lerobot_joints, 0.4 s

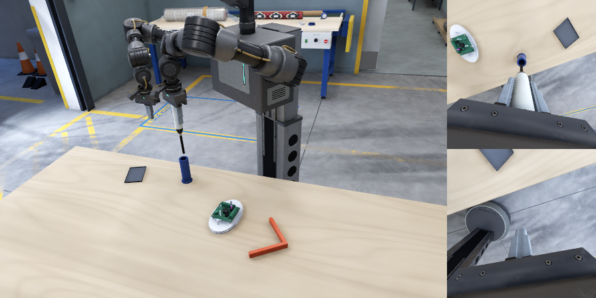R joints 109 52 -117 132 -73 1 -43, 398 -330 182, 0 0 -100, 49 -87 0, 0. L joints 118 2 -102 112 -69 23 21, 411 7 296, -1 0 -100, 0 -100 0, 30. Torso joints 741. Base. Camera 894 1098 865, -45 -72 -52, -82 56 -7
{"right_j1.pos": 108.6, "right_j2.pos": 51.8, "right_j3.pos": -117.1, "right_j4.pos": 131.6, "right_j5.pos": -73.1, "right_j6.pos": 0.7, "right_j7.pos": -42.5, "right_grip.pos": 0, "left_j1.pos": 118.5, "left_j2.pos": 2.0, "left_j3.pos": -101.9, "left_j4.pos": 111.9, "left_j5.pos": -68.6, "left_j6.pos": 22.7, "left_j7.pos": 21.1, "left_grip.pos": 28, "t1.pos": 740.8, "forward.pos": 0.0, "left.pos": 0.0, "turn_left.pos": 0.0}

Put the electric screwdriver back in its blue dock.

{"right_j1.pos": 108.6, "right_j2.pos": 51.8, "right_j3.pos": -117.1, "right_j4.pos": 131.6, "right_j5.pos": -73.1, "right_j6.pos": 0.6, "right_j7.pos": -42.5, "right_grip.pos": 0, "left_j1.pos": 116.3, "left_j2.pos": 1.1, "left_j3.pos": -103.0, "left_j4.pos": 112.4, "left_j5.pos": -68.2, "left_j6.pos": 19.5, "left_j7.pos": 21.9, "left_grip.pos": 18, "t1.pos": 740.8, "forward.pos": 0.0, "left.pos": 0.0, "turn_left.pos": 0.0}
